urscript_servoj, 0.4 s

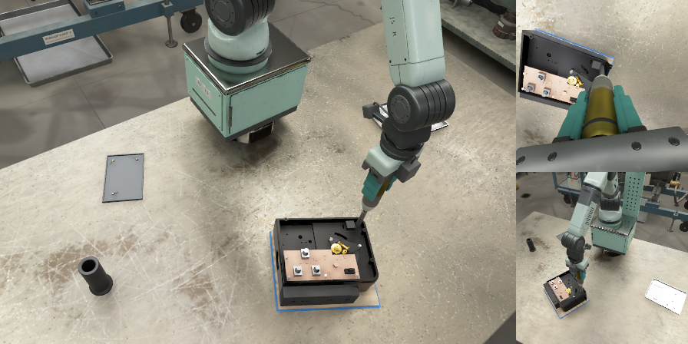R joints -16 34 -18 107 18 41 -12, 468 -6 220, 2 3 -100, 1 100 3, 34. Camera 662 -489 829, -46 40 -80, 57 82 8
servoj([-0.2820, 0.5921, -0.3189, 1.8748, 0.3132, 0.7092, -0.2154])
rq_move(164)

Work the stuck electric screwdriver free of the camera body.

servoj([-0.2572, 0.6120, -0.3127, 1.8183, 0.3143, 0.7818, -0.2301])
rq_move(191)
